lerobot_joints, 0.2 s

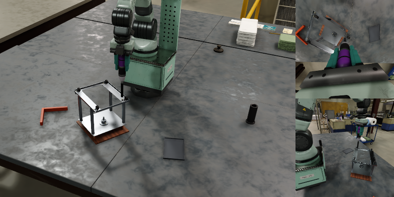R joints -7 17 4 106 -1 57 0, 428 48 354, 0 0 -100, -21 98 0, 33. Camera 1627 648 1026, -79 -31 -53, -39 92 4
{"j1.pos": -7.0, "j2.pos": 16.7, "j3.pos": 4.1, "j4.pos": 105.7, "j5.pos": -1.4, "j6.pos": 57.4, "j7.pos": -0.3, "grip.pos": 35}

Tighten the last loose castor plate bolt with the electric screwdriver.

{"j1.pos": -6.9, "j2.pos": 17.0, "j3.pos": 4.1, "j4.pos": 106.1, "j5.pos": -1.4, "j6.pos": 56.7, "j7.pos": -0.3, "grip.pos": 0}
